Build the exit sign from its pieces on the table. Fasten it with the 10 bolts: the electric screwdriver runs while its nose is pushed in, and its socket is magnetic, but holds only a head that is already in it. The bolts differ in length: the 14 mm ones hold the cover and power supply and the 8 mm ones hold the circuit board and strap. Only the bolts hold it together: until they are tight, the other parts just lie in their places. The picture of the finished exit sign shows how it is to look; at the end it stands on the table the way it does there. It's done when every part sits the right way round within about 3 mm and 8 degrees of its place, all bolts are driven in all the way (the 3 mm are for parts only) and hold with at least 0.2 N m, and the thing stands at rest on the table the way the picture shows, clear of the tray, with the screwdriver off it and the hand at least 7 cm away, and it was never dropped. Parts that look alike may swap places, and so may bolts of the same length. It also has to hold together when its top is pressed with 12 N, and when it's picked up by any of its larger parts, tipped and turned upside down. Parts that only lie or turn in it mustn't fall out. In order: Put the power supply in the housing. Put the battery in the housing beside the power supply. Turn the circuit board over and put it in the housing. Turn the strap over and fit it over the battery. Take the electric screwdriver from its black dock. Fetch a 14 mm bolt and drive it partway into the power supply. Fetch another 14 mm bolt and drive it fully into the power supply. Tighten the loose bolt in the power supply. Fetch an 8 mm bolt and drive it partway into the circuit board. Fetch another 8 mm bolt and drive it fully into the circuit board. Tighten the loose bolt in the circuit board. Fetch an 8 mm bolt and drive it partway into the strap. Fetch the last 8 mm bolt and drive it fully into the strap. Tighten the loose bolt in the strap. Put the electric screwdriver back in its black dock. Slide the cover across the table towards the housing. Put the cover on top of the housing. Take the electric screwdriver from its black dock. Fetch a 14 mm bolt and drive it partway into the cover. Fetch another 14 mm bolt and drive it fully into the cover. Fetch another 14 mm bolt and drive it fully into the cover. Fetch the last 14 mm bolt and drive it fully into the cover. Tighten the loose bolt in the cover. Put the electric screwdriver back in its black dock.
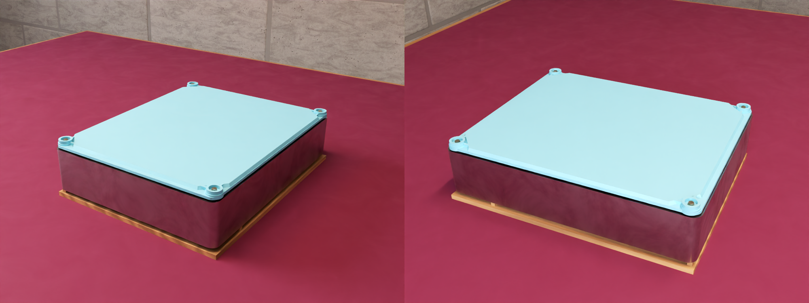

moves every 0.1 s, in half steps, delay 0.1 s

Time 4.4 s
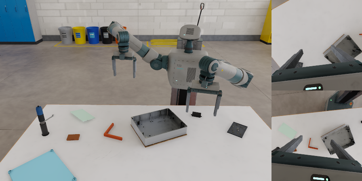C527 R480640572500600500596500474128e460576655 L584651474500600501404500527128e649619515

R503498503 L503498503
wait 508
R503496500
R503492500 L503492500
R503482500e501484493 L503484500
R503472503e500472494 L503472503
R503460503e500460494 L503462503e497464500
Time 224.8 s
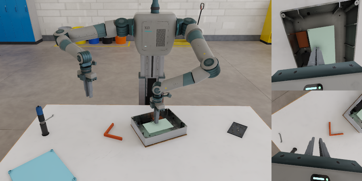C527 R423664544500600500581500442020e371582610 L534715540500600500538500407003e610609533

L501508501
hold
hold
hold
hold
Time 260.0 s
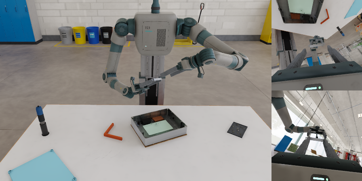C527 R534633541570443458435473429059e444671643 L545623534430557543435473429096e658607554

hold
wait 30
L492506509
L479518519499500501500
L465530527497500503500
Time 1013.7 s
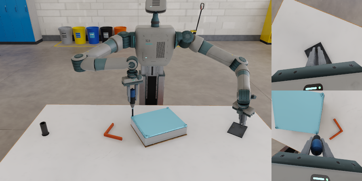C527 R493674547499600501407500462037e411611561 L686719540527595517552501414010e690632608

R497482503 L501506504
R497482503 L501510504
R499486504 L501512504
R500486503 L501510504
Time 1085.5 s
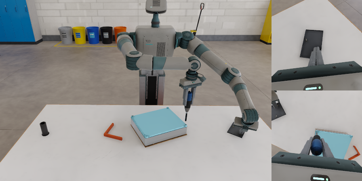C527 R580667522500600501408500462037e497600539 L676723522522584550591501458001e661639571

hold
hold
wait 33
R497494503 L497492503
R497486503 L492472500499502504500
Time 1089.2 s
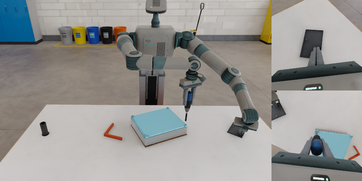C527 R580667522500600501408500462037e497600539 L676723522522584550591501458002e661639570

R497476500500502500500 L477452497499506513500
R493470493500506500500 L442450488496514530500
R487470482500512500500 L407462481495522545500
R481474468500516500500 L380476474490526555500
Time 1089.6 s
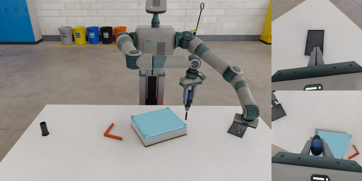C527 R580664521499600501407500464037e497598539 L671717521516587547588509454002e664637572

R477478455500518500500 L370482470491528558500
R474480449499520499500 L367482467486528557500e486506492
R471482449499520499500 L365480466483530557500
R470482451499520499500 L370478467479530555500
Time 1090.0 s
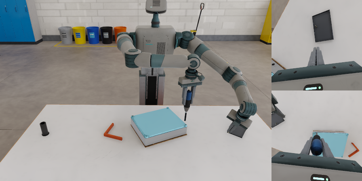C527 R577661514500600501403500474037e496596539 L650714515494591541572532439002e663637572

R471482452500520500500 L371480466476528555500
R471484452499520501500 L374480466475528554500
R473484451499520501500 L371478463472528554500
R470484451499520501500 L371478463469528551500
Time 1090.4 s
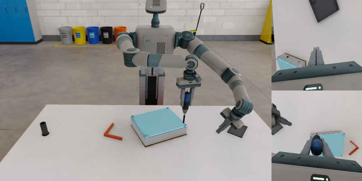C527 R572659505500600502401500485037e494595539 L628711508471591531548542423002e662640572

R471486452499520499500 L370478464465528550500
R473488456499520499500 L370478464464526548500e476530499
R476494465499518499500 L368478466461526546500
R483502477500512500500 L371476463458524546500
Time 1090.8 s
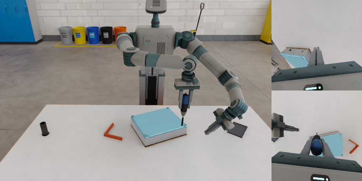C527 R568657497500600501400500497037e493594538 L606708502450584520523535409002e658645572

R490510490499508501500 L371476463456522544500
R494514497 L371476466454520541500
R496512501 L377478471455518537500
R497508503 L390482481465514527500
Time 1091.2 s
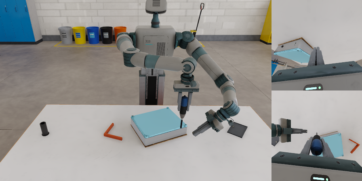C527 R566660494500600501400500502037e494595539 L585705495432573508504514401002e653652573

R497504503 L411488491476508519500
R499502504 L435492498
R499500504 L458496503
R500500503 L475498503
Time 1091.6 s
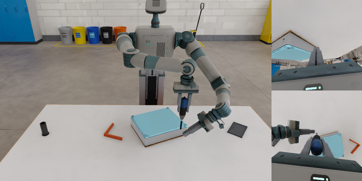C527 R566661494500600501400500502037e494596539 L571703493425567502498500400002e648658574

L486498503
L492498503
hold
hold
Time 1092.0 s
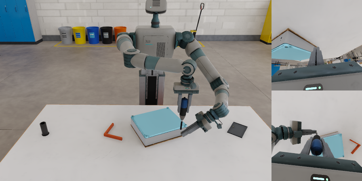C527 R566662494500600501400500502037e494596539 L568703493425566501498500400002e646658573

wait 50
R497496503
R500502503501498499500
R500506503501494499500
R501510501500492500500
R500510500
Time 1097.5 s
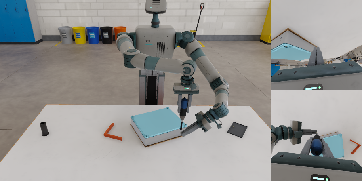C527 R567663494500600502400500501037e494597539 L568703493425566501498500400002e646658573

R500508500
R499506501500498500500
R499504501
R497502503
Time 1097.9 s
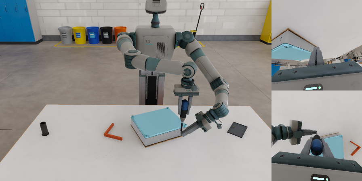C527 R567665493500600501400500498037e495598539 L568703493425566501498500400002e646658573

R497500503
hold
R497498503
hold
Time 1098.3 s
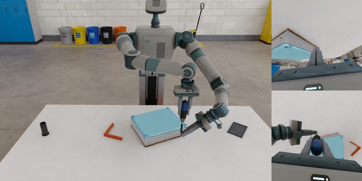C527 R567666493500600501400500498037e495598539 L568703493425566501498500400002e646658573

hold
R500496503
hold
R500494506
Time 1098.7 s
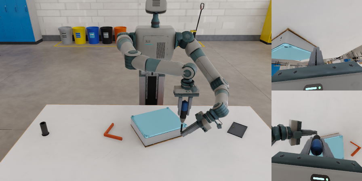C527 R567666493500600501400500498037e495598539 L568703493425566501498500400002e646658573

R497494506
R494496506
R493496504
hold
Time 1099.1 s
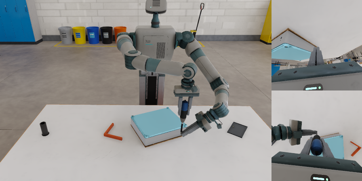C527 R567666494500600501400500498037e495598539 L568703493425566501498500400002e646658573

R496494501
R497494500
R499496499
hold
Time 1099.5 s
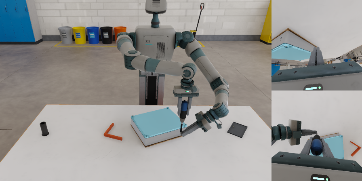C527 R567666493500600501400500498037e495599539 L568703493425566501498500400002e646658573

R500496503
hold
R500496506
hold
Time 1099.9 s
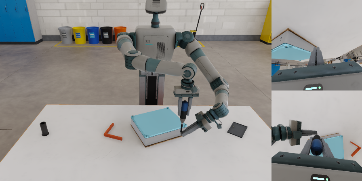C527 R567666493500600501400500498037e495599539 L568703493425566501498500400002e646658573

R497496506
R496496504
hold
R496498501
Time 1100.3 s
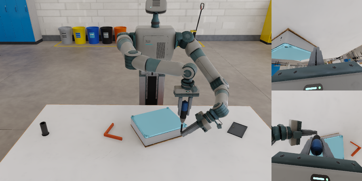C527 R567666493500600501400500498037e495599539 L568703493425566501498500400002e646658573

L499496501
hold
hold
hold
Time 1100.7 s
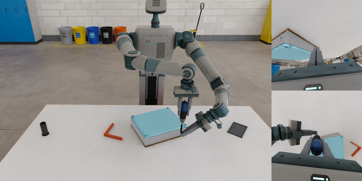C527 R567667493500600501400500498037e495599539 L568703493425566501498500400002e646658573

hold
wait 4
L497498503500500500506
hold
hold
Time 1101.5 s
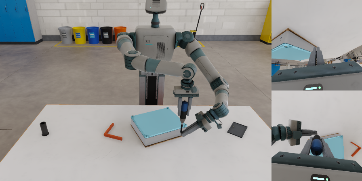C527 R567667493500600501400500498037e495599539 L568703493425566501498500400005e646658573

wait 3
R497488503
R497476503
R497466503
R497458503
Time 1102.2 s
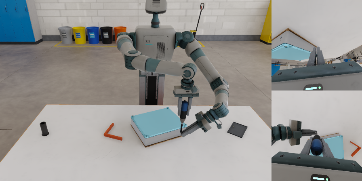C527 R567666493500600501400500498037e495598539 L568703493425566502498500400005e646658573

R499462504
hold
R499486504
hold
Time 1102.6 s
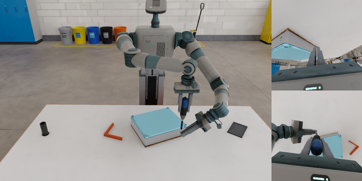C527 R567660493500600501400500498037e495595539 L568703493425566502498500400005e646658573

hold
hold
R497494503
hold
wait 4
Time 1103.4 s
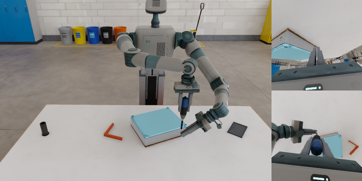C527 R567660493500600501400500498037e495595539 L568703493425566502498500400005e646658573

hold
hold
hold
hold
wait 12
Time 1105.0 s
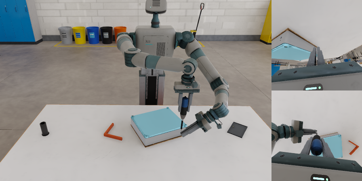C527 R567660493500600501400500498037e495595539 L568703493425566502498500400005e646658573

hold
hold
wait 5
L503498503
R496496513 L525498503499502501500
